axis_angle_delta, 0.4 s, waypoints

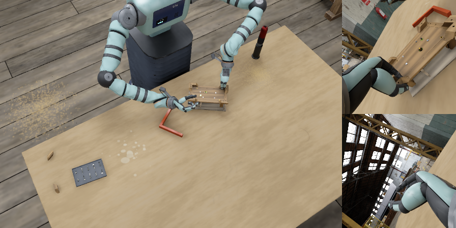R 583 -135 199, 27 86 43, 95 -32 4, 16, tips 13 20 104, 13 59 105, 5 36 62. L 524 83 83, 2 1 -100, -80 60 -1, 6, tips 13 -26 104, 13 -51 105, 6 -38 53. Base. Camera 1254 -688 1492, -44 27 -86, 53 85 0

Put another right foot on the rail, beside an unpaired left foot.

right position: 0.0 0.0 0.0; gripper: 1.6; thumb: 0.0 0.0 0.0; index: 0.0 0.0 0.0; middle: -0.1 0.0 -0.1
left position: 0.0 0.0 -0.1; gripper: 1.0; thumb: 0.0 0.3 0.0; index: 0.0 -0.3 0.0; middle: 0.0 0.0 0.0
